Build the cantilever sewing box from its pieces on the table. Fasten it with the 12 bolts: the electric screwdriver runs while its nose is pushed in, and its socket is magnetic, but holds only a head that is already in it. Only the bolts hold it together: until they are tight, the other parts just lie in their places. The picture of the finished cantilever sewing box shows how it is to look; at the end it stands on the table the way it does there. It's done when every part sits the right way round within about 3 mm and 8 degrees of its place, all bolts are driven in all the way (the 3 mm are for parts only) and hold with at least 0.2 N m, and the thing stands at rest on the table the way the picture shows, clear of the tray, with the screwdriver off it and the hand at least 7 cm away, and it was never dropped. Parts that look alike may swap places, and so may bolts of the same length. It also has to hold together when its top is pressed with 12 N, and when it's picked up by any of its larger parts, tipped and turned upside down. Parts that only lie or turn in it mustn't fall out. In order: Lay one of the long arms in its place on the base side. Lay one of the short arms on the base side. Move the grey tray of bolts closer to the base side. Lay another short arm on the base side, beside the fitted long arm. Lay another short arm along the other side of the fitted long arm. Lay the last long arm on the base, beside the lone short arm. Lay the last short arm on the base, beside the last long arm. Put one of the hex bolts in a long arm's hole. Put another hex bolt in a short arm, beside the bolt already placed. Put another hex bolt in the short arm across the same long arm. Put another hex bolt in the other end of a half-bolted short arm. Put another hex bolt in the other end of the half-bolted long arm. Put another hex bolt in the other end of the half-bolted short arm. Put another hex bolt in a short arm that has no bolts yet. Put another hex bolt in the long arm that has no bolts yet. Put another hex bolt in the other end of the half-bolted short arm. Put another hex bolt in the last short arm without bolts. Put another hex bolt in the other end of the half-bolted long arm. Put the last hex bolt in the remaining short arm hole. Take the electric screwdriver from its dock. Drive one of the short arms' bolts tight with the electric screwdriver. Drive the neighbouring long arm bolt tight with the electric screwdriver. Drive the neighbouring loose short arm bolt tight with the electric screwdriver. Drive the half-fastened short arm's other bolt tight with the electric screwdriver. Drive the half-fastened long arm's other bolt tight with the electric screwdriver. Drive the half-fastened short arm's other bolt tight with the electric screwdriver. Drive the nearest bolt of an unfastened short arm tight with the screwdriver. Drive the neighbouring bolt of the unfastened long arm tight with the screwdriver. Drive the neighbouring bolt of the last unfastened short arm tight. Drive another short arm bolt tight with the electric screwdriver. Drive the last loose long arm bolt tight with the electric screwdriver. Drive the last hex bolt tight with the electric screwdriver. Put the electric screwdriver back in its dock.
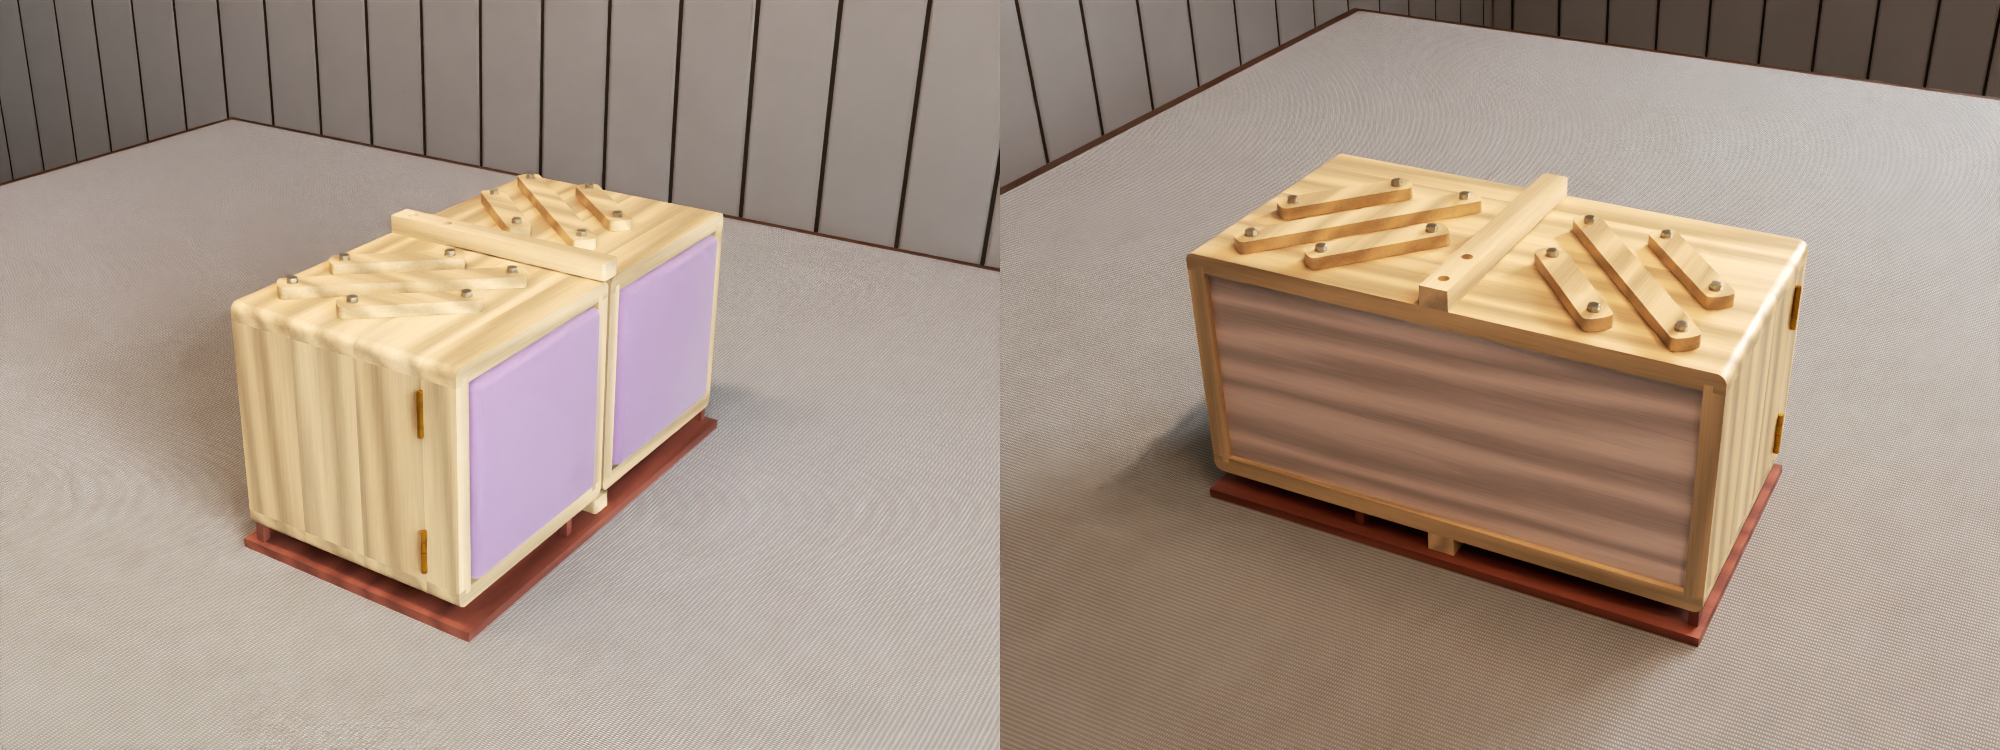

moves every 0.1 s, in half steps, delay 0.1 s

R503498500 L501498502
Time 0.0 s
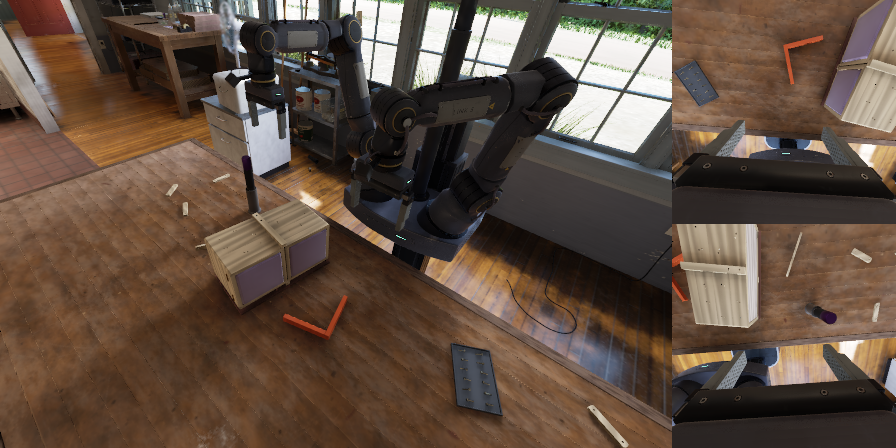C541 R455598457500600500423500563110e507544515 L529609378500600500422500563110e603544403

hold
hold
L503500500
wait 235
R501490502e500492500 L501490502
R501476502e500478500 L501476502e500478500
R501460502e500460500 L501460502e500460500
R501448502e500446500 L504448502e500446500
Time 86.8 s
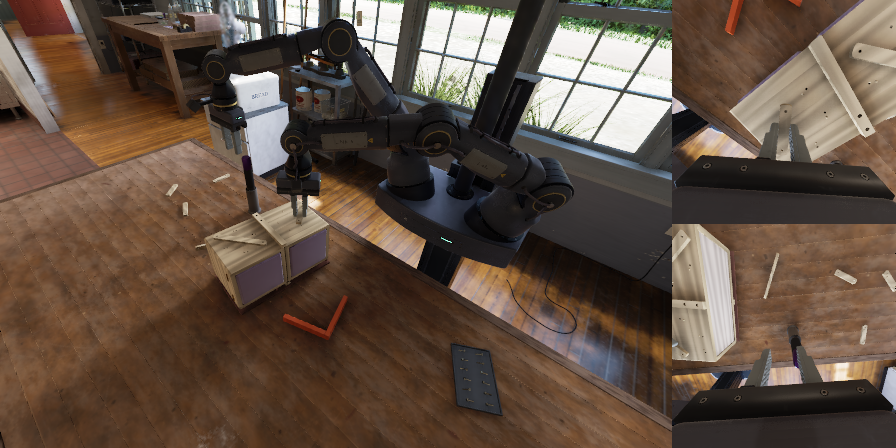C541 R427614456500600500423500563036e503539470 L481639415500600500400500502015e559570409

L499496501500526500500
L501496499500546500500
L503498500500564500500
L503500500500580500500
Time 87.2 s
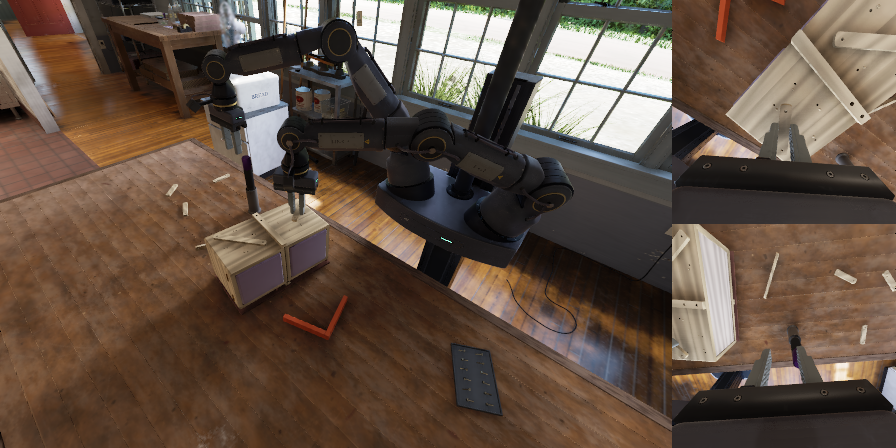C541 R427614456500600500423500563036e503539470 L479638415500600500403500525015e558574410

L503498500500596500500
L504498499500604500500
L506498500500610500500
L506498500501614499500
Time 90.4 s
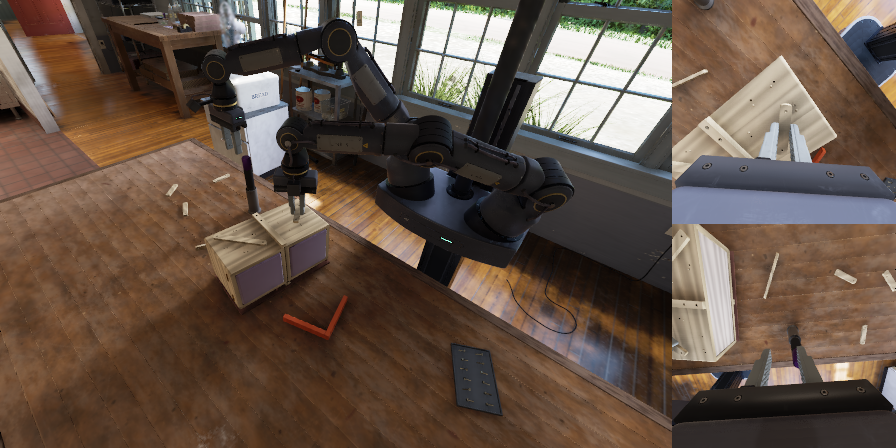C541 R427614456500600500423500563036e503539470 L480639415501600500600499498015e558574405

L524514500
L517514498
L510512499
L506508500
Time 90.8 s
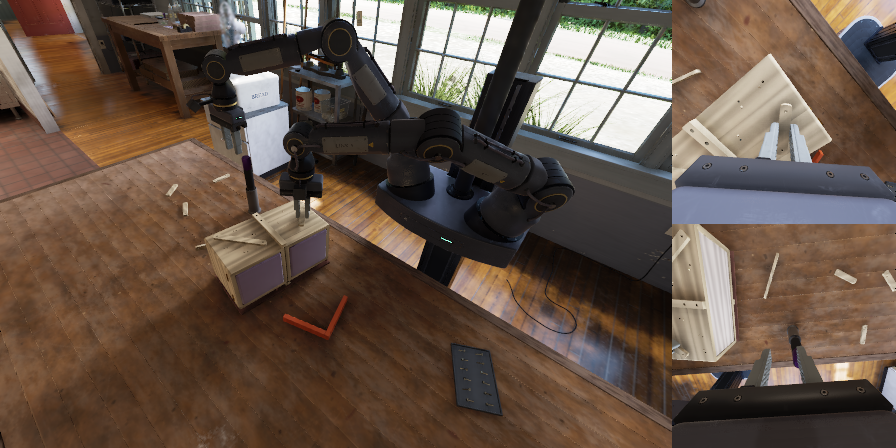C541 R427614456500600500423500563036e503539470 L483642415500600500600500498015e560570402

L501504501
L498502504
L501502504
L504504504
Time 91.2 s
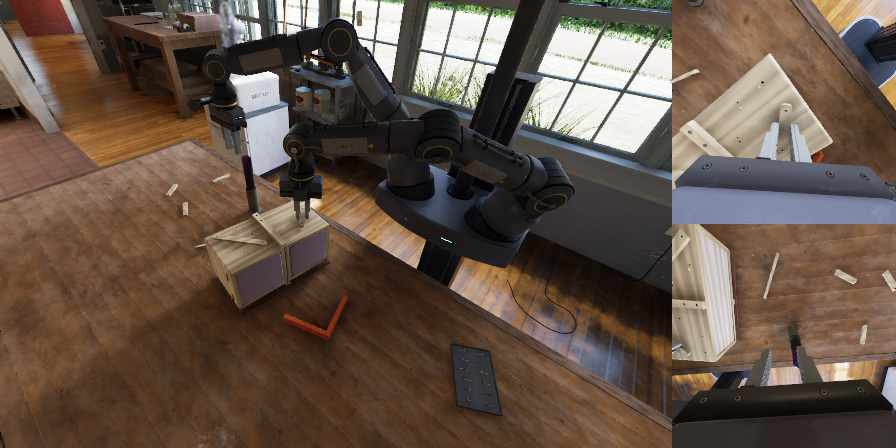C541 R427614456500600500423500563036e503539470 L483643416500600500600500498015e559571402

hold
L504502499
L503502495
L503502492
hold
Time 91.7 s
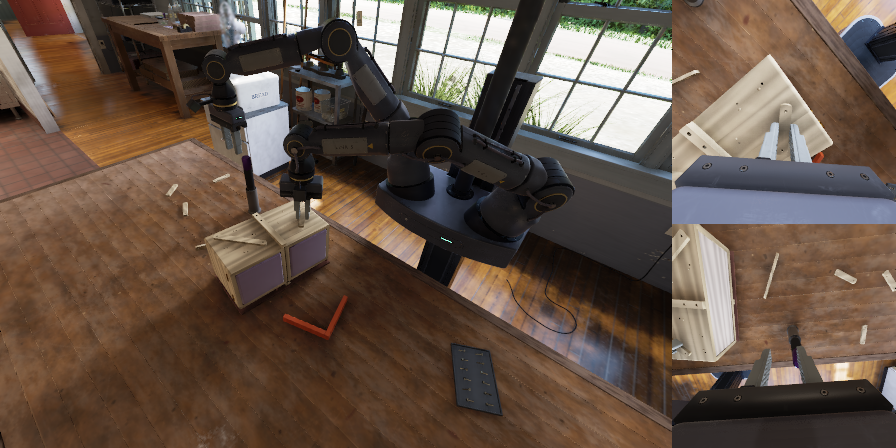C541 R427614456500600500423500563036e503539470 L483643416500600500600500498015e559570402

hold
L502502493500500500500
hold
hold
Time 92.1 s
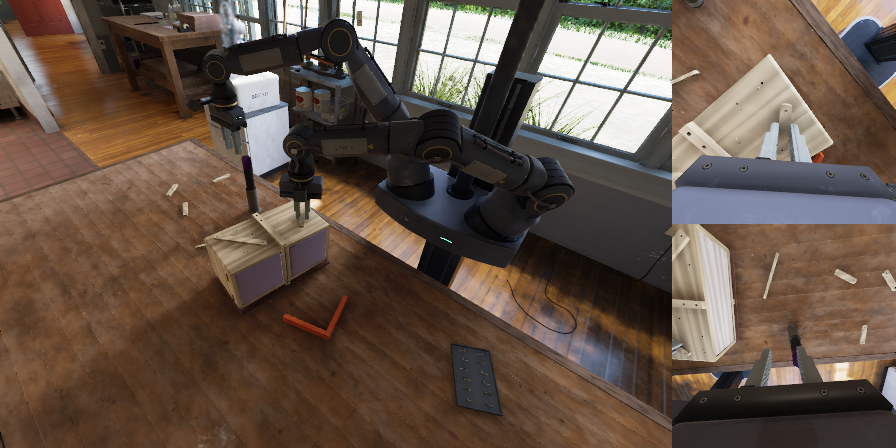C541 R427614456500600500423500563036e503539470 L483643415500600501600500498015e559571402

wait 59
L503502495
L503502497
L503504500500500500514
L503504500500500500508
hold
hold
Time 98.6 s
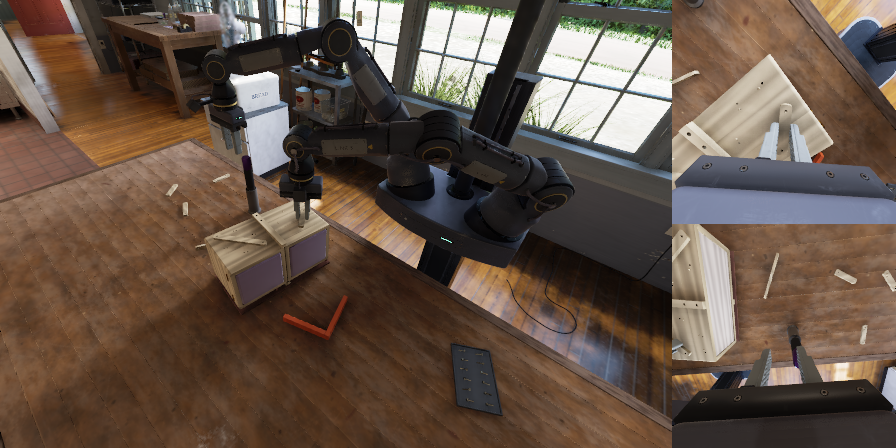C541 R427614456500600500423500563036e503539470 L483643415500600501600500498015e559571402

hold
hold
L504496499
L506480498499496501500
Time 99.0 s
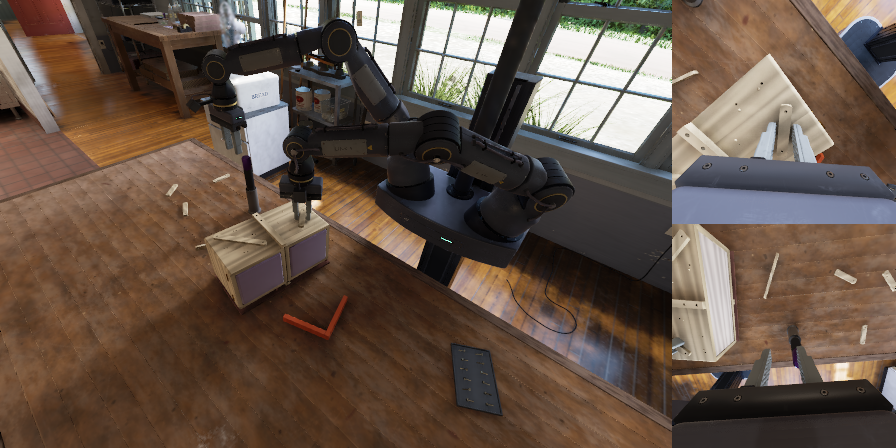C541 R427614456500600500423500563036e503539470 L483644415500600501600500498023e559571402

L509464495499492501540
L522460483500482500540
L540466467500468500540
L563482447500452500540
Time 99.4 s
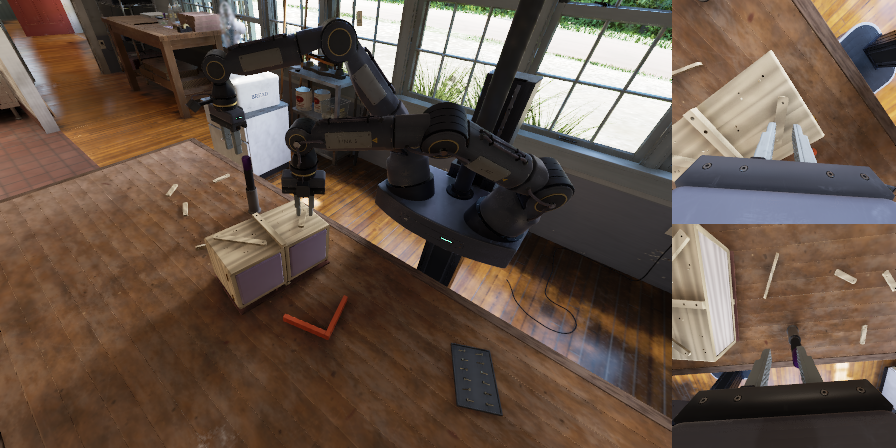C541 R427614456500600500423500563036e503539470 L486638413500600501600500507023e561566400

L580496437500442500540e556432440
L586506432500436500540
L585506433500436500540
L588508433501436499540
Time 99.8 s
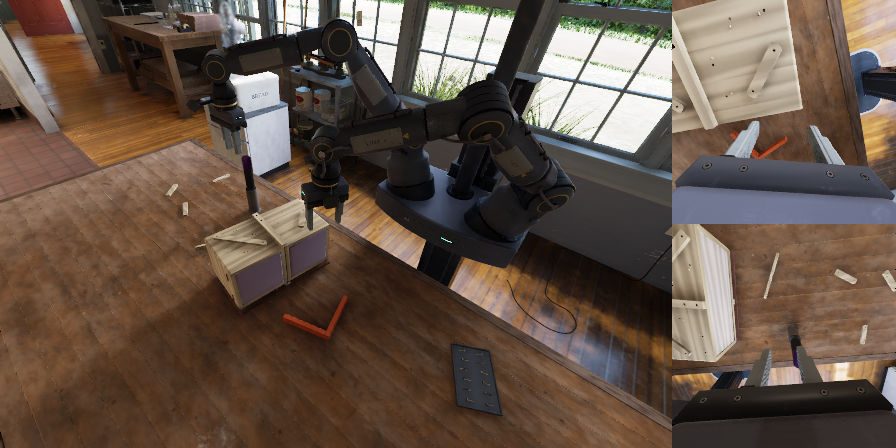C541 R427614456500600500423500563036e503539470 L501637400499600500588500548077e573552389

L589508438501438499500
L588510436499436499500
L586512437499436499500
L586514435500438500500
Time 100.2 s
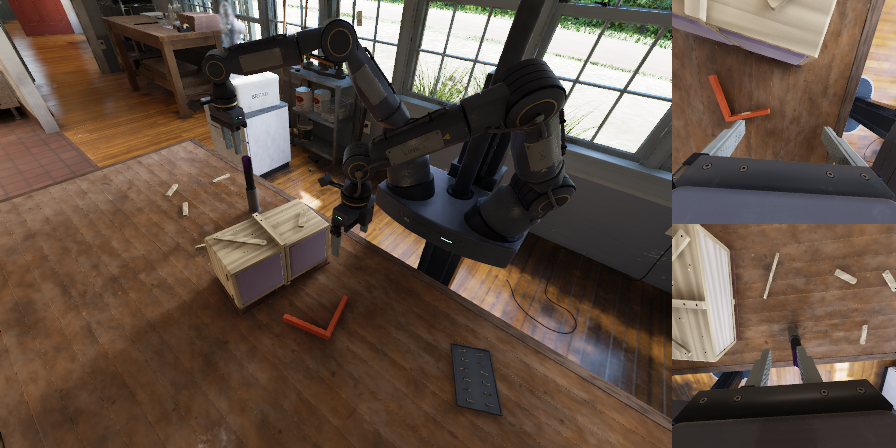C541 R427614456500600500423500563036e503540470 L519640386499600500557500582110e585542383

L586516435500438500500
L588518433500436500500
L585520436501436499500
L588522433501436499500
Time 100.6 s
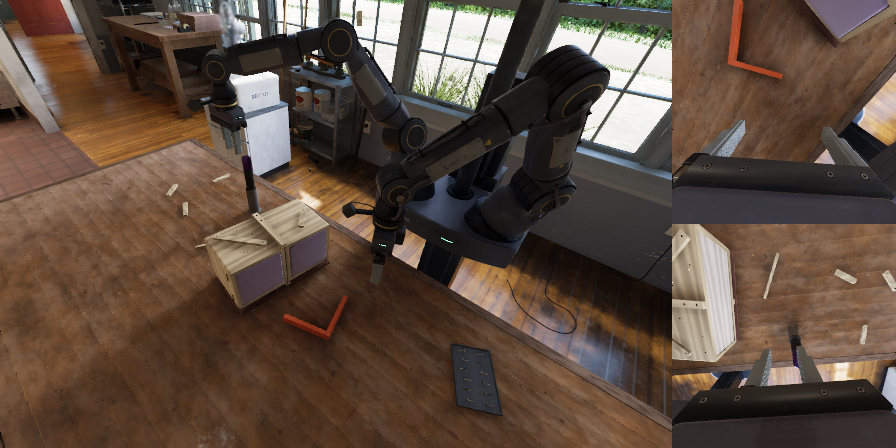C541 R427614456500600500423500563036e503540470 L539644371499600501509499600110e598535379

L589524432499436499500
L588526433499436499500
L585530433500434500500
L585534433500436500500
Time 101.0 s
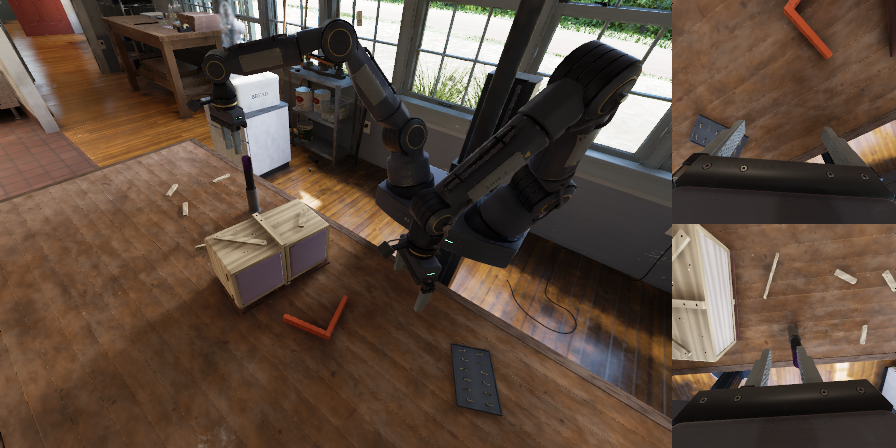C541 R427614456500600500423500563036e503540470 L556650357499600501463499593110e605533376

L588536433500436500500
L583536437500438500500
L582536436499436499500
L582536436499436499500
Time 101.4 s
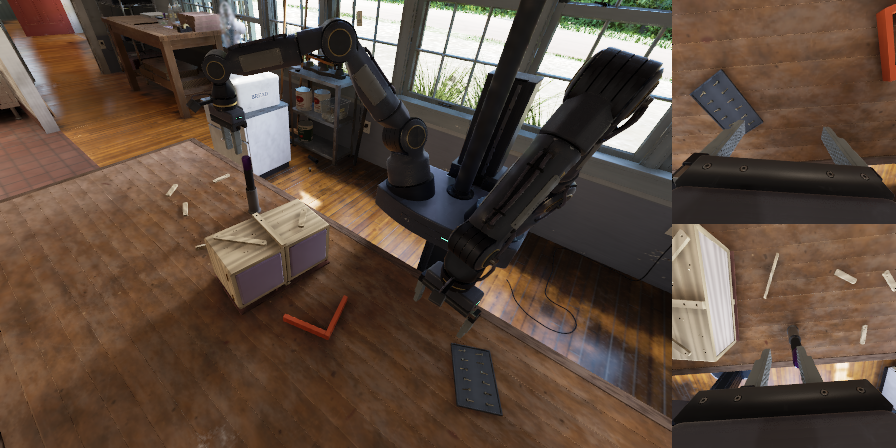C541 R427614456500600500423500563036e503540470 L573658343499600500425499566110e609534370

L579534438500438500500
L576532441499440501500
L569530445499446501500
L551522461500460500500
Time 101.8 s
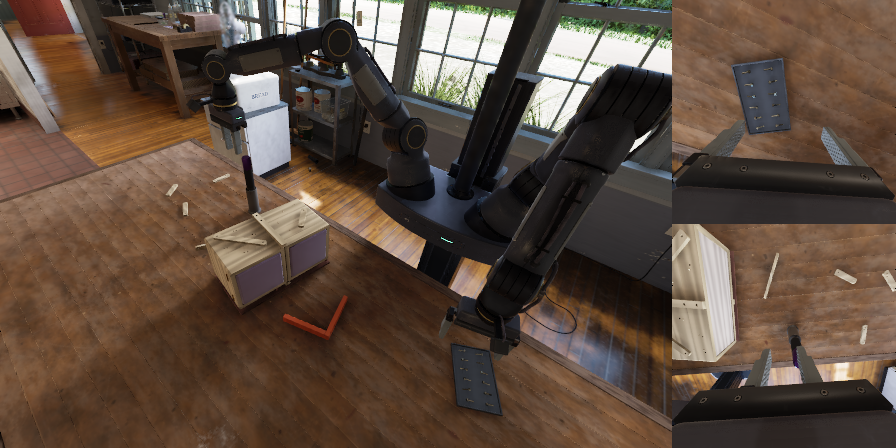C541 R427614456500600500423500563036e503540470 L587664332499600500406499533110e611537365

L537514473499472499500
L519506488499486499500
hold
L503500500
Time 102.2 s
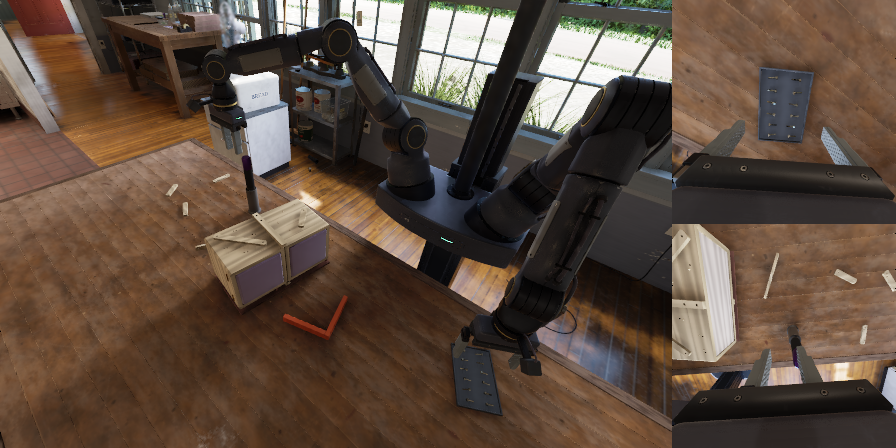C541 R427614456500600500423500563036e503540470 L593667327500600500401500516110e612539361

hold
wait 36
L501508499
L502520496
L505534493
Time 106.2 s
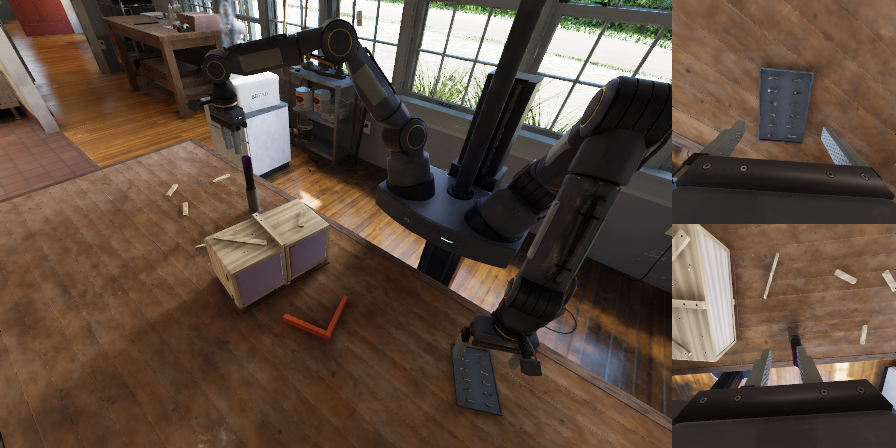C541 R427614456500600500423500563036e503540470 L593667327500600500401500517110e612540360

L505544490
L505544493
L502536496
L500528497
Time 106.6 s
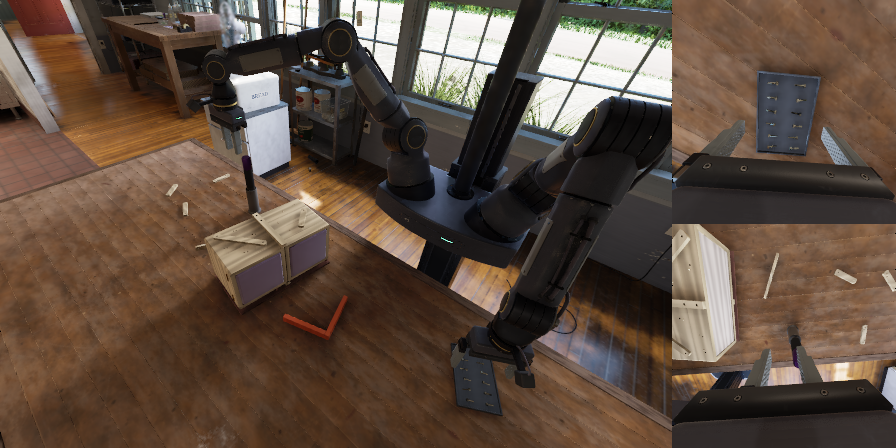C541 R427614456500600500423500563036e503540470 L594676325500600500401500517110e609547354

L500526497
L501524499
L503524500
L503518500
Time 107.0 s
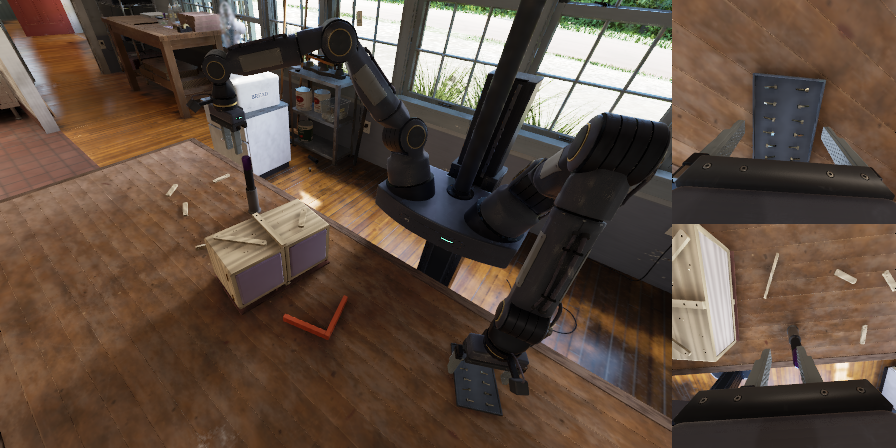C541 R427614456500600500423500563036e503540470 L593682325500600500401500517110e607551351

hold
hold
L501498501500502500460
L501498501500502500460
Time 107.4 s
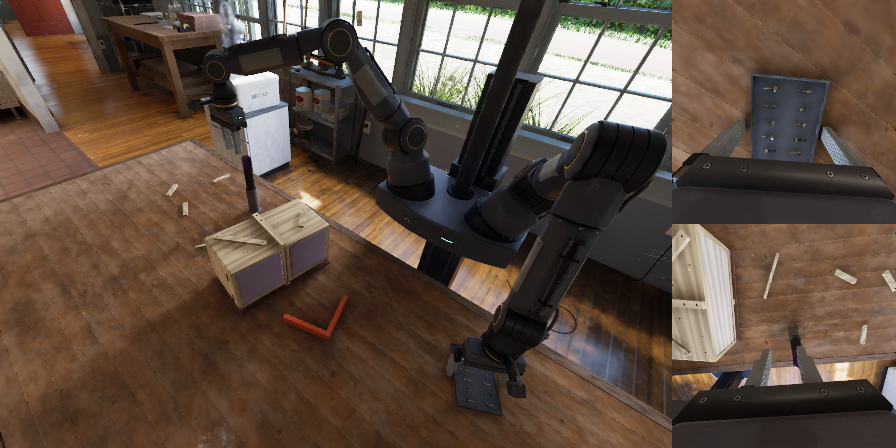C541 R427614456500600500423500563036e503540470 L593684325500600500402500517110e607552350

L501500501500500500460
hold
L503500500500500500460
L504500499500500500490
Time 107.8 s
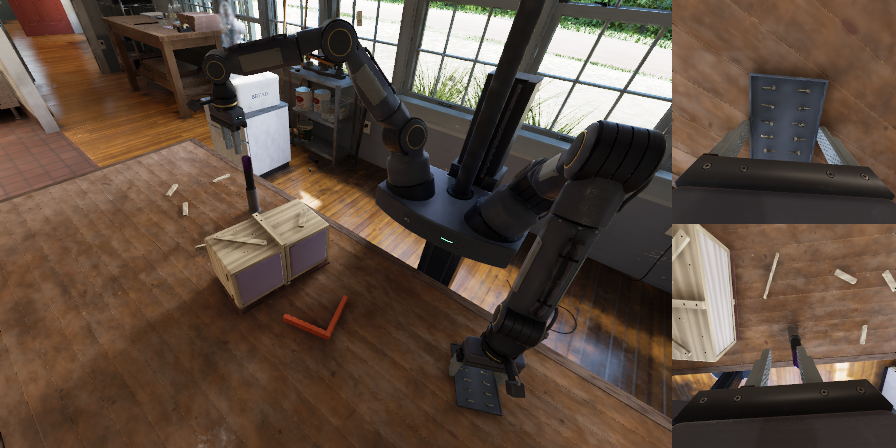C541 R427614456500600500423500563036e503540470 L593684325500600500402500517096e607552350

L504500499500500500490
L504500499500500500490
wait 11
L503492500
L503480500
